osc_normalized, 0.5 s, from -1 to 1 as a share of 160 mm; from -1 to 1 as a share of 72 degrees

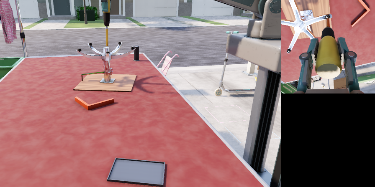R 692 -253 407, 1 -2 -100, 37 93 -2, 34. Base. Camera 782 954 456, -19 -91 -36, -98 20 0

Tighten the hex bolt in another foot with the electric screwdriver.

[0.041, -0.007, -0.083, 0.023, 0.003, 0.000, 0.59, 0.000, 0.000, 0.000]
